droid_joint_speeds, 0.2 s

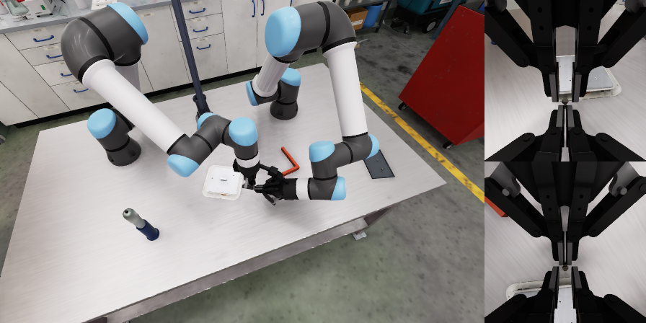R joints 37 26 96 127 88 -18, 483 76 107, 6 7 -100, 82 -58 1, 14. L joints 0 31 103 83 42 31, 503 105 75, -51 -75 -42, -82 57 -1, 2. Camera 871 -69 829, -56 16 -81, 33 94 -4

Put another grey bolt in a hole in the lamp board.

[0.00, 0.01, 0.01, 0.02, 0.00, 0.00, 0.84, 0.00, 0.00, 0.00, 0.00, 0.00, 0.00, 1.00]
